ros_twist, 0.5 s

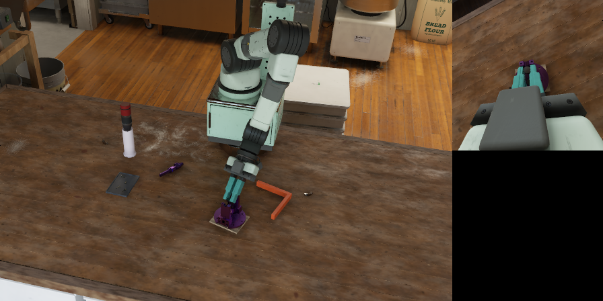R 435 41 100, 68 -20 -71, -29 -96 -1, 13. Camera 1693 292 1228, -79 -17 -59, -23 97 3

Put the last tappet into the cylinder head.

twist: {linear: {x: 0.000, y: 0.000, z: -0.010}, angular: {x: 0.00, y: 0.00, z: 0.00}}
gripper: {position: 0.000}
